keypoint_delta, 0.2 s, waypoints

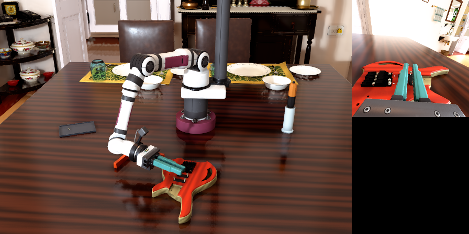R 7 646 984, 87 13 -47, -47 -4 -88, 10. Camera 1467, 0 42 91, 100 1 0

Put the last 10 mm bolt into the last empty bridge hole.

R481488511506509521507502510
